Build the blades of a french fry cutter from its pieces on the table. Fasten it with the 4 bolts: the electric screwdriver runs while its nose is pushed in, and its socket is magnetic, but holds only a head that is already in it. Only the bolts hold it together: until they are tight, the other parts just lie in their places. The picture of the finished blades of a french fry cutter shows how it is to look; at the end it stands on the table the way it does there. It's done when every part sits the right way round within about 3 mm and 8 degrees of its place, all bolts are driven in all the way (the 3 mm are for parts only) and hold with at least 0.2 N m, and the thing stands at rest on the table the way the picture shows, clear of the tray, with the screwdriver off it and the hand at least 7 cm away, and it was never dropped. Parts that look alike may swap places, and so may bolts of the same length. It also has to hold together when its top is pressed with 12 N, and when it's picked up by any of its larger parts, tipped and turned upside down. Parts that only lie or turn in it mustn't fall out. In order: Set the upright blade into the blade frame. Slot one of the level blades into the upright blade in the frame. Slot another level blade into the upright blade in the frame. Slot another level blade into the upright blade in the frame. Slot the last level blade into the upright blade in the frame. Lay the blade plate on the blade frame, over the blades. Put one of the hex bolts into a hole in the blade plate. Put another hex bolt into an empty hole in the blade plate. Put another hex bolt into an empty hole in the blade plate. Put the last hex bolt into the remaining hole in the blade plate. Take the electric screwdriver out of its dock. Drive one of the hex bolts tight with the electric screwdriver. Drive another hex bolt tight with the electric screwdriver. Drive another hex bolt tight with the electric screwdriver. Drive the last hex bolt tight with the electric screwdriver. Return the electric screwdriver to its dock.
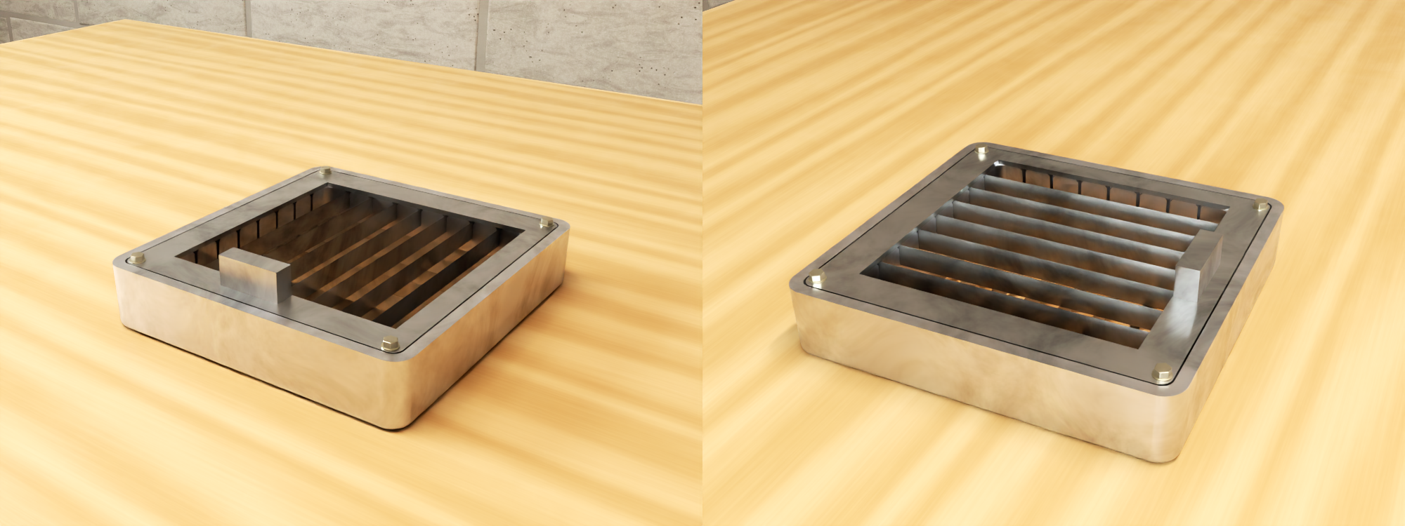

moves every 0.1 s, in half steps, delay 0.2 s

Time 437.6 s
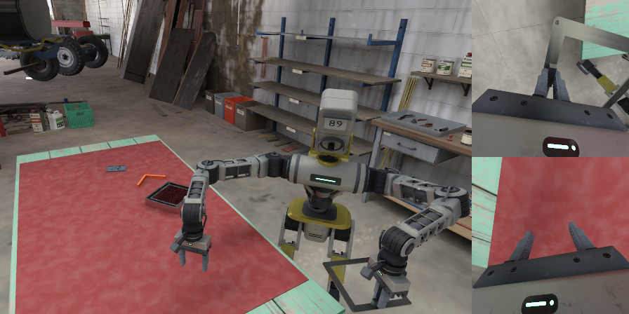C525 R472698450500600500404500529069e476643524 L609685408499600500480500598012e667625448

R536498463500492500500 L544496508502490502500e535494516 B487499550
R535498467500492500500 L540496509502490502500 B485499558
R531500470498492500500 L536498510502492500500 B483499565
R530500476498492502500 L534498510502494500500 B481499571
R529498482500494502500 L529496513502494500500 B480498575
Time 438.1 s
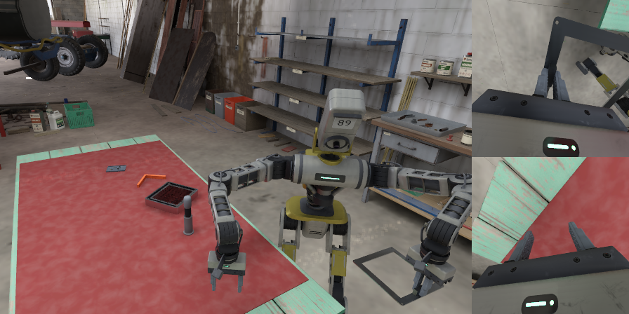C525 R503698426501600501400501503069e489644500 L647685421499600500455499590012e692625471

R522498488500496500500 L521496513 B480498577
R517500491 L512498510502496502500 B480499578
R511502494498498500500 L507498505 B480499578
B480498577
R496500501 L496496501 B481498573
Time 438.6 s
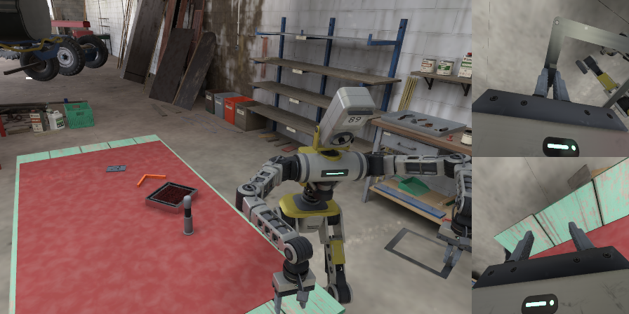C525 R551698411500600501405500470069e515644477 L688685454499600500428499570012e716625515

R486500502 L489496496502502500500 B483499568
R480500504500504500500 L488498488502504500500 B484499562
R474500505500506500500 L485498482502506502500 B486499555
R466498504500506498500 L480496479500506502500 B488500547
R460500501500506498500 L477498474500506502500 B490500537
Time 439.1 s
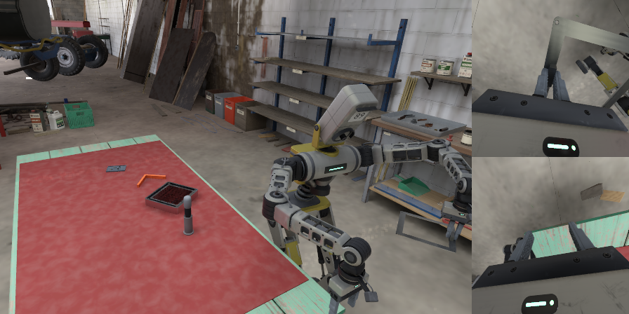C525 R587698412499600500415500447069e537644466 L710685487500600500414499550012e721625555

R456500502502508500500 L476498468500508502500 B493500527
R449500501502508500500 L473496464500508502500 B496500516
R447500501500510500500 L471498463500508500500
R450500503500510500500 L472500467500508500500 B496500501
R460500503500506500500 L479496475500508502500 B491500500
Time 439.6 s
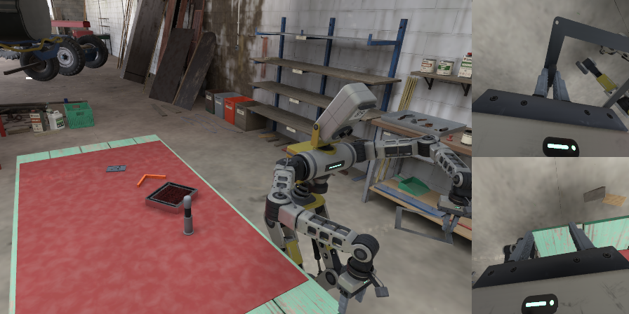C525 R591698415500600500417500444069e540644465 L711685494499600500412499547012e718625567

R476500502 L488496488 B485500500
R490498502500502500500 L495496495 B479500500
R496500501 B473500500
B467500500
L498496502 B462500500
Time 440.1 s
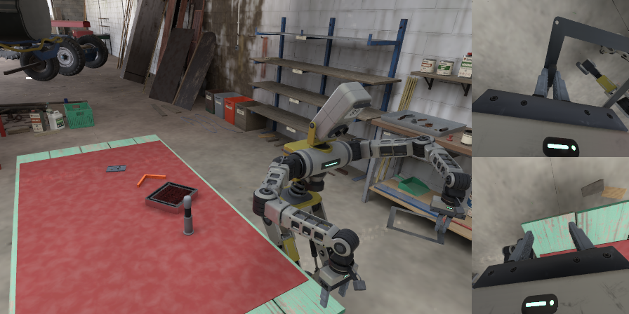C525 R580698422500600500415500448069e529644472 L703685495499600500414499551012e712625566

B457500500
B452500500
B448500500
B444500500
B440500500
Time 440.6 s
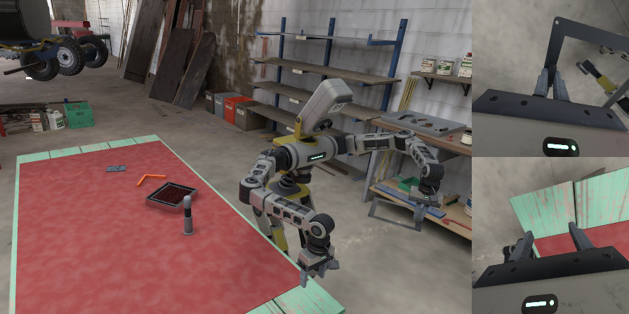C525 R567698442500600500415500448069e518644491 L691685515499600500414499551012e700625585

B437500500
B434500500
B432500500
B430500500
B428500499
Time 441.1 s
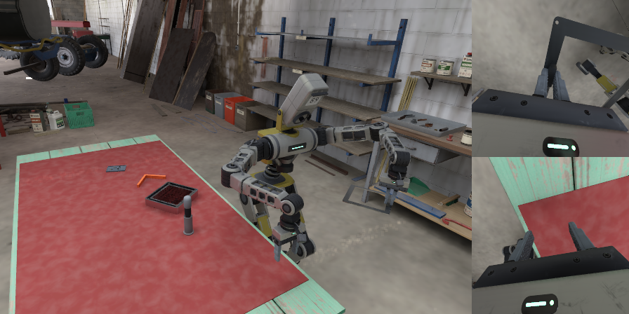C525 R549698471500600500415500448069e501644519 L673685545499600500414499551012e683625613

B427500499
B427500500
B427500500
B428500500
B429500500
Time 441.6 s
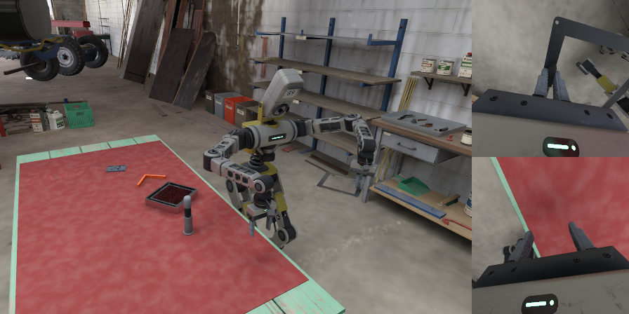C525 R528698505500600500415500448069e480644553 L652685578499600500414499551012e662625647

B430500500
B432500500
B435500500
B438500500
B441500500
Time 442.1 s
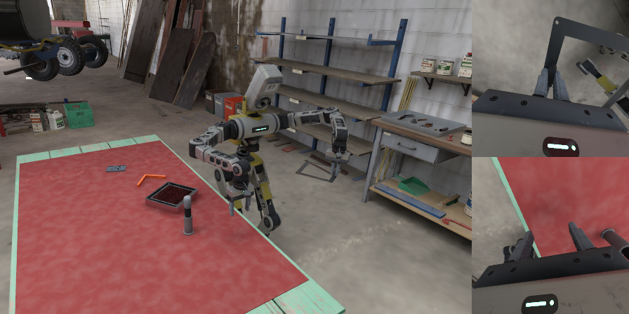C525 R508698538500600500415500448069e460644586 L632685611499600500414499551012e642625680

B445500500
B450500500
B454500500
B459500499
B464500499
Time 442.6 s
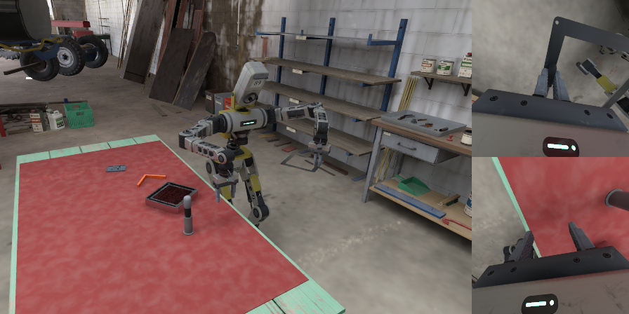C525 R493698564500600500414500448069e443644613 L616685637499600500414499551012e626625707

B470500500
B475500500
B481500500
B486500500
B493500500
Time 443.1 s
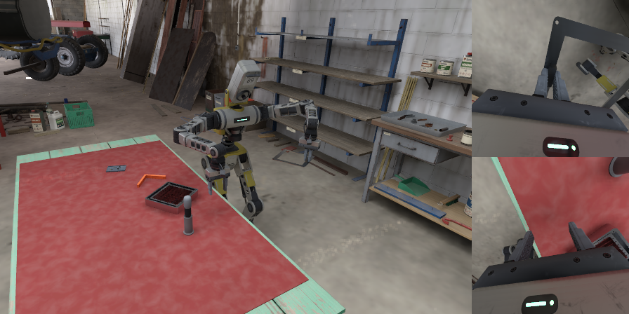C525 R483698579500600500414500448069e433644629 L607685652499600500414499551012e616625723

hold
hold
hold
hold
hold
